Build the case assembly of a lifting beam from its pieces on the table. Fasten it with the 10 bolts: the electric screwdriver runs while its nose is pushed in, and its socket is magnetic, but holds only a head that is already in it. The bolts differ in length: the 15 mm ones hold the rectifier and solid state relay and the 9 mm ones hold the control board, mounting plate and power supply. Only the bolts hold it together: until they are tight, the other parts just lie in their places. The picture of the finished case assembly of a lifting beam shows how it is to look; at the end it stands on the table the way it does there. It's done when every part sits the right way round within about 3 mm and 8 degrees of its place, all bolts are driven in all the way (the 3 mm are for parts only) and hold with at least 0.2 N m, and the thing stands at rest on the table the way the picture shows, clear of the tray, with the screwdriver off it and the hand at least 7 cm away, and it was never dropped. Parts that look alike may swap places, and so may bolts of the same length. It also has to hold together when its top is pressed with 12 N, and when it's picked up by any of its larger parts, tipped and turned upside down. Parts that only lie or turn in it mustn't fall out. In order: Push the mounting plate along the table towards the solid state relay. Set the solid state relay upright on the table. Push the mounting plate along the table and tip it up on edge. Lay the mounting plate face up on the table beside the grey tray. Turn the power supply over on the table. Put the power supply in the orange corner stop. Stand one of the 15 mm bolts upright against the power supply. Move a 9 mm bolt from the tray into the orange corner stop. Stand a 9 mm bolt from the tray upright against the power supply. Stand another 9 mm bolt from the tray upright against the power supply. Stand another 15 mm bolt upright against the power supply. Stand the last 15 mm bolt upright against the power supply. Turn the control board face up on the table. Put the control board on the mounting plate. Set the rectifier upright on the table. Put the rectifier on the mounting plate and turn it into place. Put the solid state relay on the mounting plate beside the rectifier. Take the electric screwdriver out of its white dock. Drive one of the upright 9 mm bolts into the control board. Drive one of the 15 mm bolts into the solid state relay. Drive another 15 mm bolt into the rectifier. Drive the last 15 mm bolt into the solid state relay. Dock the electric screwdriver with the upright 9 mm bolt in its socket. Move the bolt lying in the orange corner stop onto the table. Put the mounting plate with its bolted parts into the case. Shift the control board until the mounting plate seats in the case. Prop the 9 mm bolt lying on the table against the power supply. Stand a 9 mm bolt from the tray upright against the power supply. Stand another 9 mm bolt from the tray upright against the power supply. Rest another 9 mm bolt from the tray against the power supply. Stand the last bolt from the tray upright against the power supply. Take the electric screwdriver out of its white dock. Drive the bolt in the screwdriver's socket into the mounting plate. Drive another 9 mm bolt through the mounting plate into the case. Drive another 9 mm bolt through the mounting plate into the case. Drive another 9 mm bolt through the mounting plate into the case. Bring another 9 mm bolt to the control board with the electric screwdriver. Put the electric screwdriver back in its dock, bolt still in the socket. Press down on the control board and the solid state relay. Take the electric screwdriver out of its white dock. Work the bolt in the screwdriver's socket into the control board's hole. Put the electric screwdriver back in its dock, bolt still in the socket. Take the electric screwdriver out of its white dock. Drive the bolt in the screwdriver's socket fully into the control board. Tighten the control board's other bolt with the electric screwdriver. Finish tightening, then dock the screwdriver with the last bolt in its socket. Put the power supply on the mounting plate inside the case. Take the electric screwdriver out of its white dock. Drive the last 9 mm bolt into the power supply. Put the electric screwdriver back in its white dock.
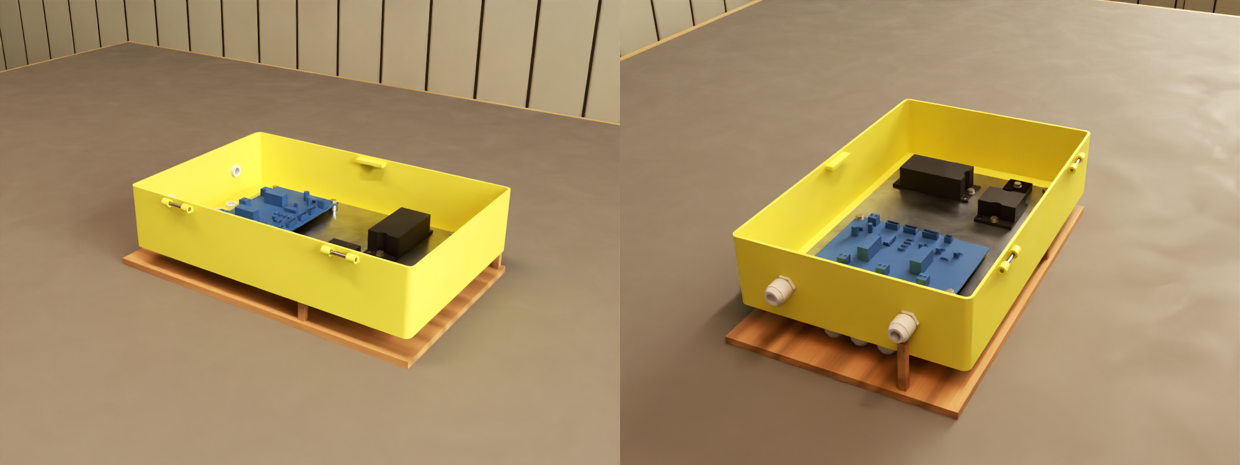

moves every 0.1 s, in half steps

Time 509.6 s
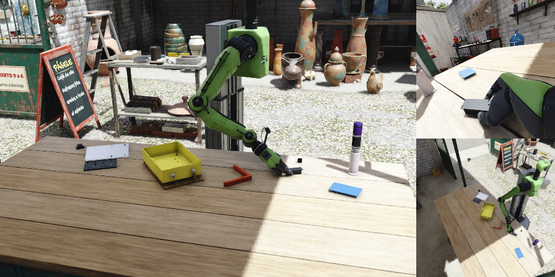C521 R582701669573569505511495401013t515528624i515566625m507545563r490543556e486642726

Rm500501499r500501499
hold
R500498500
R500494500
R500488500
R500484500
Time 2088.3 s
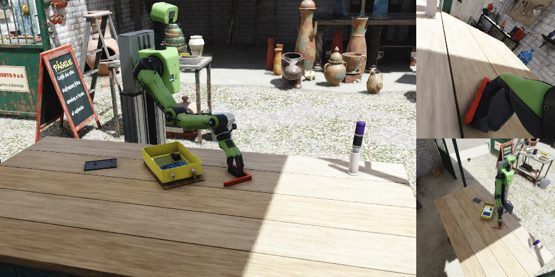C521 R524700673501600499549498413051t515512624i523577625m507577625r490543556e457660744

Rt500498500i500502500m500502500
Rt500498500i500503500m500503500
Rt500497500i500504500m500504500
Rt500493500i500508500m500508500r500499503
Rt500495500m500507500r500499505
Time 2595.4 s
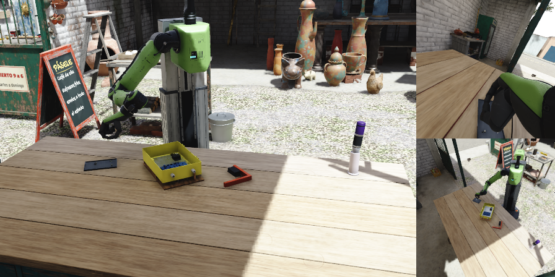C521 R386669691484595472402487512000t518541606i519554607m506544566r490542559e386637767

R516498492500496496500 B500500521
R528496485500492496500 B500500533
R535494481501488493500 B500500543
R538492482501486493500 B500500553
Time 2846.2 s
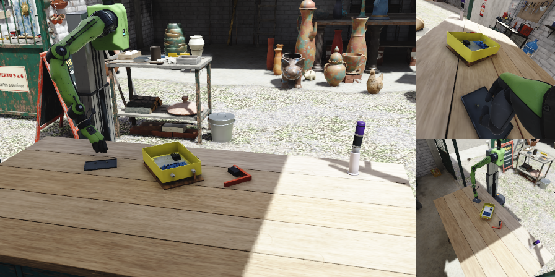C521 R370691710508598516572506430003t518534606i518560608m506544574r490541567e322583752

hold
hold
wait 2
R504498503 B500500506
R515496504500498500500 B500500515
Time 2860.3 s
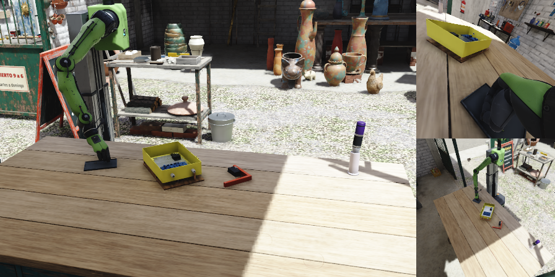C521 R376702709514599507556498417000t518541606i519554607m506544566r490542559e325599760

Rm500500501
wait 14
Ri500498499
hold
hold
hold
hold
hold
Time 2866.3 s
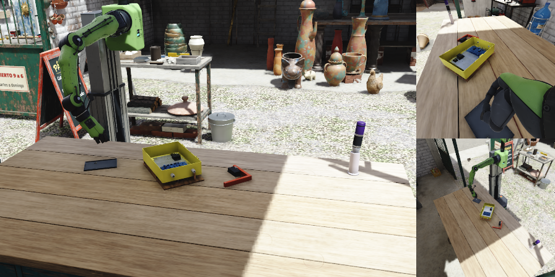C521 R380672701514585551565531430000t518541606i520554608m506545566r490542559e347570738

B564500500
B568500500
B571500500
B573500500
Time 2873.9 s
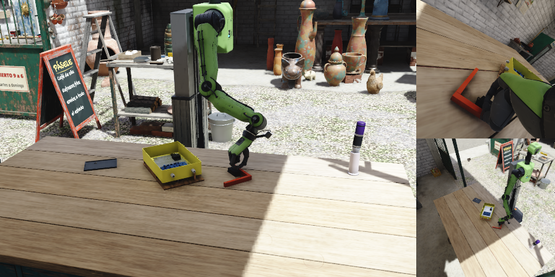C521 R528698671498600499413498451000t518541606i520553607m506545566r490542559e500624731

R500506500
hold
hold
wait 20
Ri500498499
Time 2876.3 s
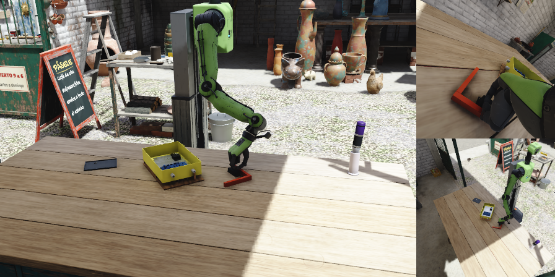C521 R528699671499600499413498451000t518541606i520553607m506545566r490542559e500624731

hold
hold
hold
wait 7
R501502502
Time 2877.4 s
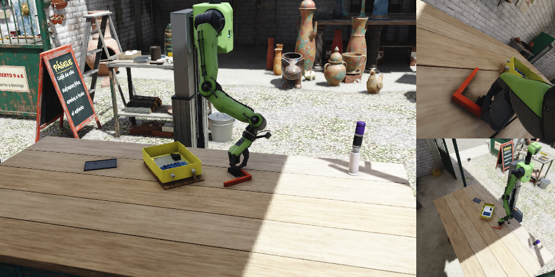C521 R528699671499600499413498451000t518541606i519553607m506545566r490542559e500624731

R504504503
R504506503
R503506501
R503506501500500500500
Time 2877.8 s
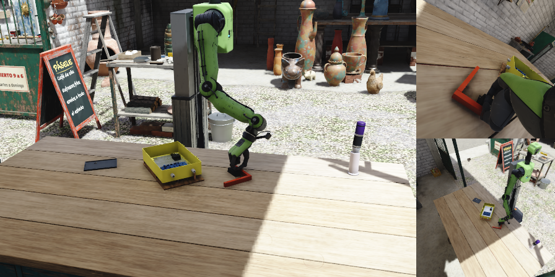C521 R529700671499600499413499451000t518541606i519553607m506545566r490542559e500624731

R503504501
R500502500500500500500
R500502500
hold
hold
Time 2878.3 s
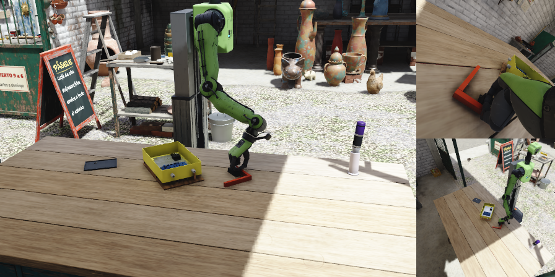C521 R529701671499600500413499451000t518541606i519553607m506545566r490542559e501624731

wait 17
Rt501503498
hold
hold
Rt501502499
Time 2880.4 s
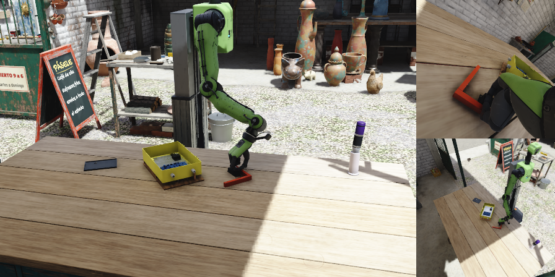C521 R529701671499600500413499451000t518541606i519553607m506545566r490542559e501624731

Rt500501500i500499500
Rt500499500i500501500
Rt500498500i500502500
hold
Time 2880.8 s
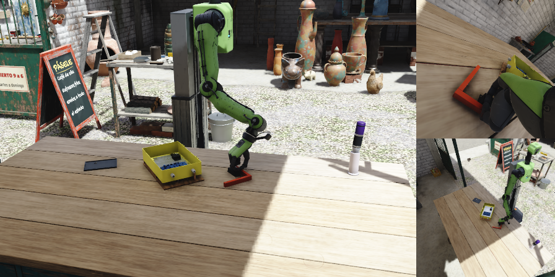C521 R529701671499600500413499451000t518540606i519554608m506545566r490542559e501624731

Rt500498500i500502500m500500501r500500501
Rm500499504r500499504
Ri499501500m500499505r500499505
Rt499499500m500500505r500499505
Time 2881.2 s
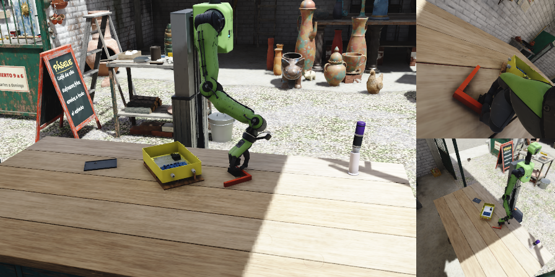C521 R529701671499600500413499451000t518539606i519556608m506543570r490541563e501624731

Rm500499503
Rm500500502r500499502
Rm500500502
Rt500498500i500502500r500500501
hold
Ri500501500
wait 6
R500496500
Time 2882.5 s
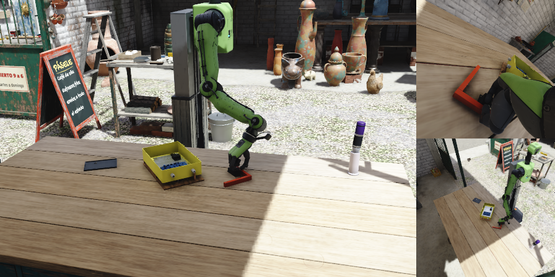C521 R529701671499600500413499451000t517536606i519558608m506543574r490540566e501624731

R500492500
R497488504498500501500
R496486511499500503500
R492488521499500503500
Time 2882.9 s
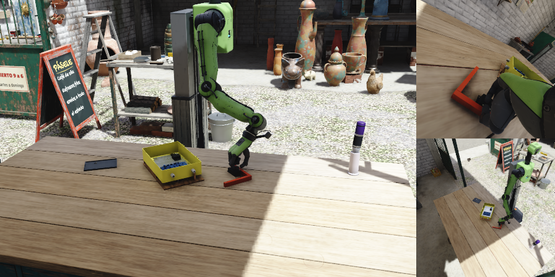C521 R528699672498600499413498451000t517536606i519558608m506543574r490540566e499625731

R489490532497500504500
R488494530
R494498516
R500500504
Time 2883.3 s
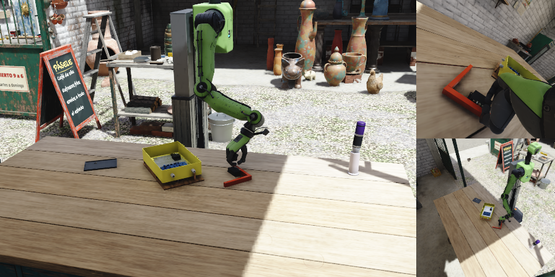C521 R526697677497600498413496451000t517536606i519558608m506543574r490540566e494626734

hold
hold
hold
hold
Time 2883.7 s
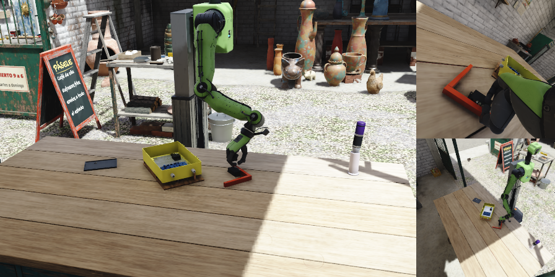C521 R526697677497600498413496451000t517536606i519558608m506543574r490540566e494626734

hold
hold
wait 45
R506500495
R512500488501500497500
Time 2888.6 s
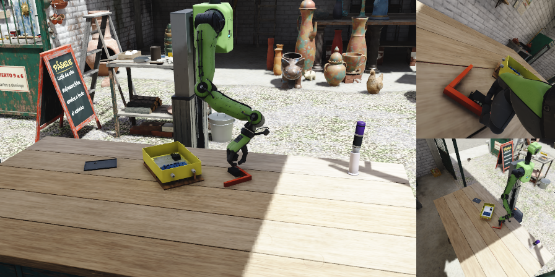C521 R527697676497600498413496451000t517536606i519558608m506543574r490540566e494626733

R516508483501502497500
R516514486503502496500
R516514486503502496500
R516510486503500496500
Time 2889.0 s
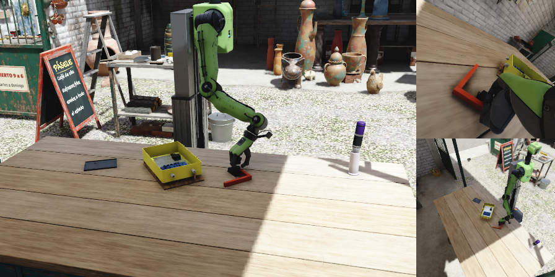C521 R531700673500600500412500452000t517536606i519558607m506543574r490540566e500625732

R511506490501500497500
R503506496
R500504500
R500504500500500500500
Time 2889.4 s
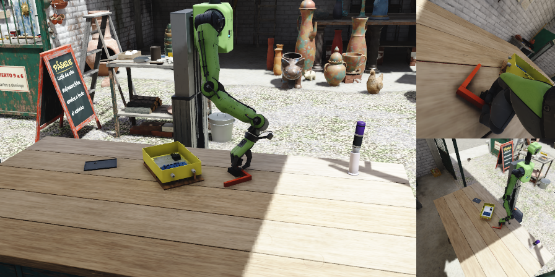C521 R531701672501600500412501452000t517536606i519558608m506543574r490540566e502625732

hold
R500502500500500500500
hold
hold
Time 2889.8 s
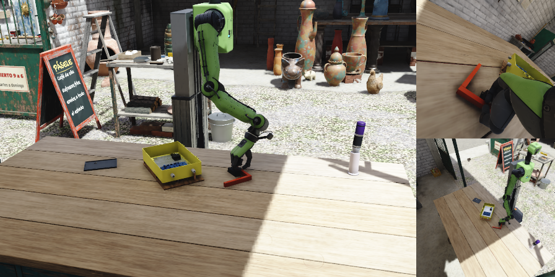C521 R531701672501600500412501452000t517536606i519557607m506543574r490540566e502625732

Ri499501501
hold
R500498500
R498494501i499501502
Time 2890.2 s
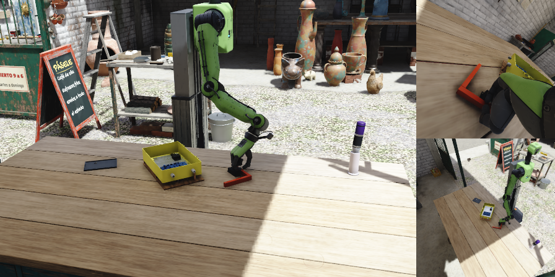C521 R532701672501600500412501452000t517536606i518558608m506543574r490540566e502625732

R495490504499500503500
R491486509497500504500i500499500
R482488517497500504500i500499499
R474490525495500504500
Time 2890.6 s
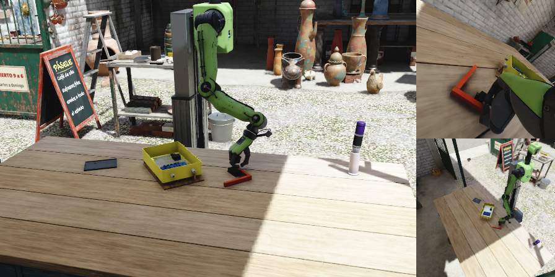C521 R529698674498600499412498452000t517536606i518558608m506543574r490540566e499625732

R478494524
hold
hold
hold
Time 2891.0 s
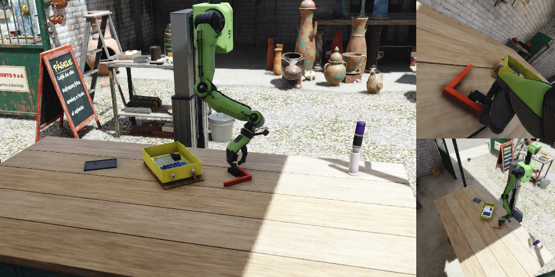C521 R526698677497600497412496452000t517536606i518558608m506543574r490540566e494626734

hold
R500500500
R500500500500500500500
R500500500
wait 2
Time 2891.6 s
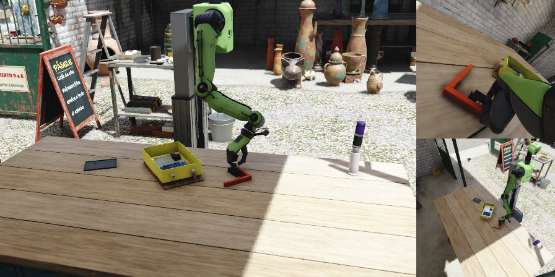C521 R526698676497600497412497452000t517536606i518558608m506543574r490540566e494626733

hold
hold
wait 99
R500492500
R500482500499500503500
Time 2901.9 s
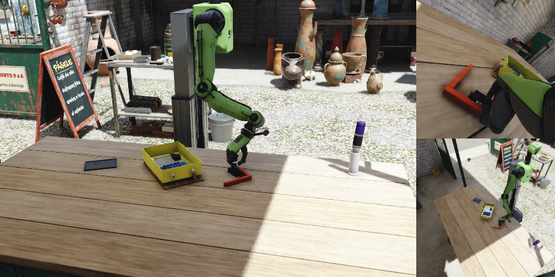C521 R527697676497600497412496452000t517536606i518558608m506543574r490540566e494626733

R501466497497500504500
R504452494495502504500
R509438482493506503500
R516428473492510502500t500498501i500502500
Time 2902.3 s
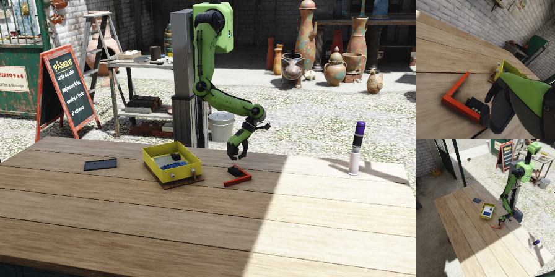C521 R527688675495600494412493454000t517536606i518558608m506543574r490540566e493624731

R525426455491516500500
R532432441489522496500t500498500i500502500
R531444434489524492500
R525460442491524491500
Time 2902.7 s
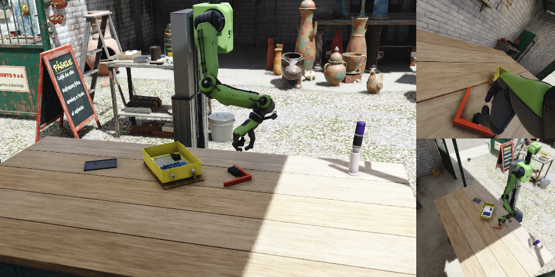C521 R533674663496599488406492467003t517534606i518560608m506543574r490540566e502619724

R520476453493520490500
R514484465494516492500
R508492481496510495500
hold
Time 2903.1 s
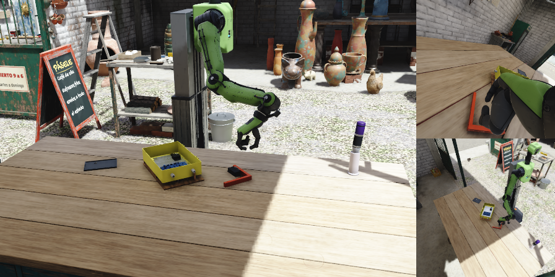C521 R537671655500599484402497479003t517534606i518560608m506543574r490540566e509614720

hold
hold
R500500500500500500500
hold
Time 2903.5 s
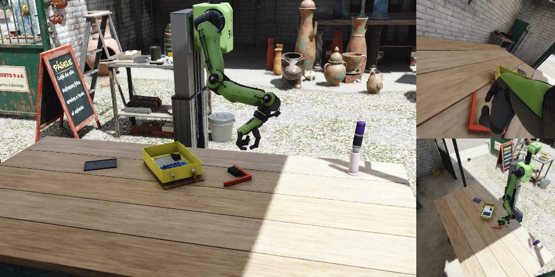C521 R537671655500599484402497479003t517534606i518560608m506543574r490540566e509614720

R497500499 B500500497
R490500498498502501500 B500500489
R479502492497504504500 B500500479
R465504486498508505500 B500500468
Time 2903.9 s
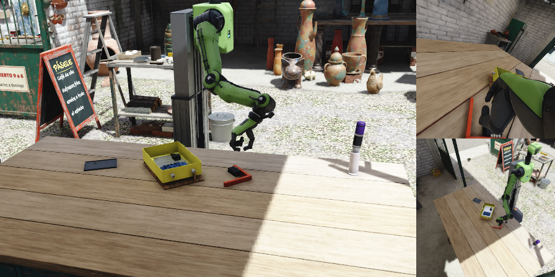C521 R527671653498599483401495485003t517534606i518560608m506543574r490540566e505614720

R457504483499510507500 B500500459
R457504485499510507500 B500500451
R459506488501508506500 B500500444
R460506490500508504500 B500500436
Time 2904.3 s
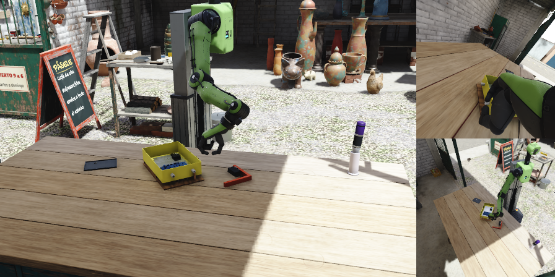C521 R492672648490598485401491506003t517534606i518560608m506543574r490540566e490612718

R461504492500508504500 B500500430
R463504493500508504500 B500500425
R467502496502508504500 B500500421
R472502498501506502500 B500500417
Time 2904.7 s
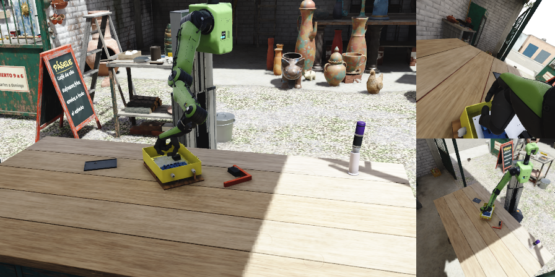C521 R446673653484598489406488533003t517534606i518560608m506543574r490540566e466610720

R478502500501504502500 B500500414
R483502501501504502500 B500500414
R488500503 B500500414
R498500501 B500500416
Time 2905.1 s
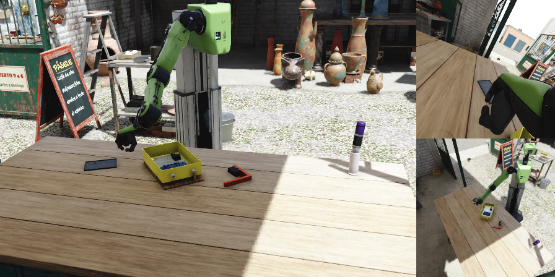C521 R402673672481598495419487557003t517534606i518560608m506543574r490540566e441609730

R504500500 B500500418
R510498498500498500500 B500500422
R515498495500496500500 B500500426
R521496492497496499500 B500500432
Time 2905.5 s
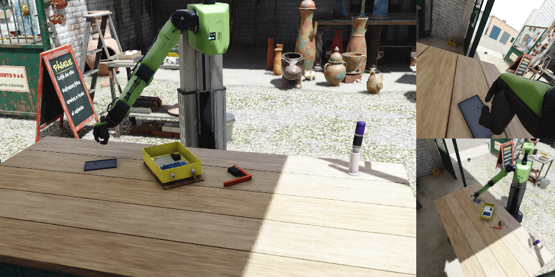C521 R372673695480598498432488572003t517534606i518560608m506543574r490540566e420609745

R526496490497494499500 B500500439
R531494485497492499500 B500500447
R533494480496492497500 B500500455
R534494477496492497500 B500500463
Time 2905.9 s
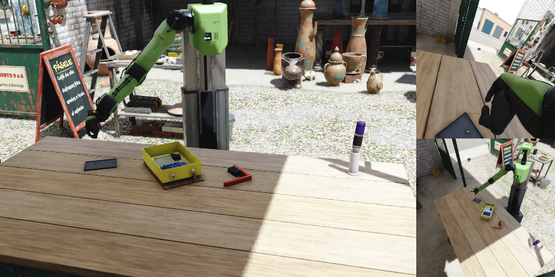C521 R360672711481598498439490579003t517534606i518560608m506543574r490540566e409611760

R535494477496492497500 B500500473
R536494474496490497500 B500500483
R537494471496490495500 B500500492
R536494472496492495500
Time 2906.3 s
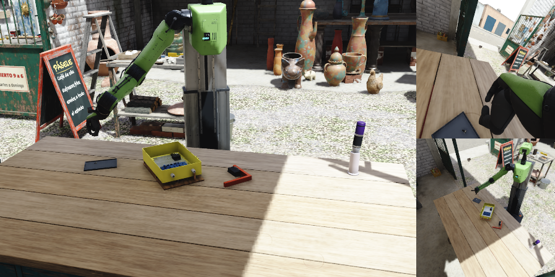C521 R362671712484599494437494578003t517534606i518560608m506543574r490540566e408613765

R530496475496494495500
R521498483496494497500
R512498492
hold
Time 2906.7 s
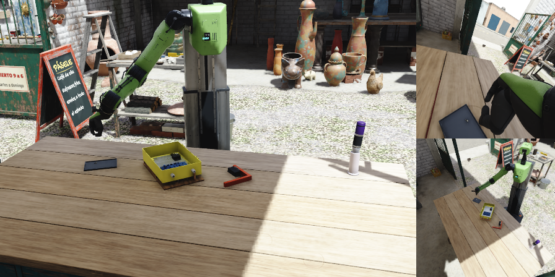C521 R366670709486599492435497576003t517534606i518560608m506543574r490540566e409614765

hold
R499500498
hold
R500500500
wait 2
R500504500
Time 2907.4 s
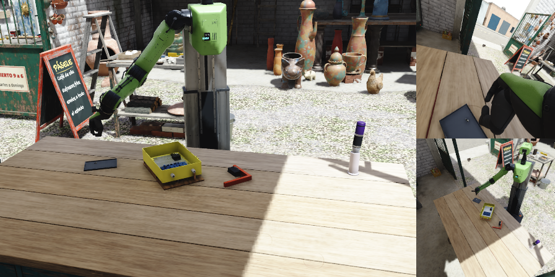C521 R366670709486599492435497576003t517534606i518560608m506543574r490540566e409614764

R500518500e500518500
R502534499e500536500
R500548500e500552500
R499556498e499558498
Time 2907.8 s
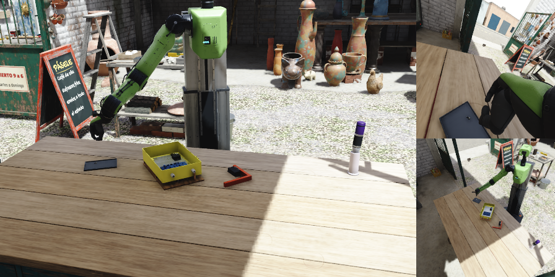C521 R366677709486599492435497576003t517534606i518560608m506543574r490540566e409620765

R499564498e499566498
R502564499e499570498
R502558499e497572499
R501550497e496568500
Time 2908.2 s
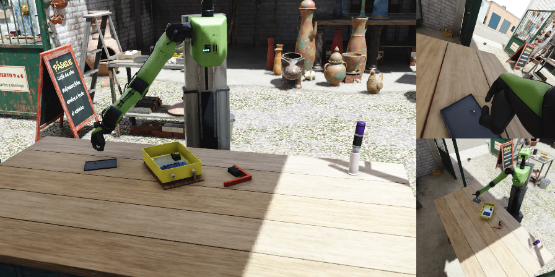C521 R366690709487599491434498575003t517534606i518560608m506543574r490540566e410631765

R499536498e495558498
R499518498e493540499
hold
hold
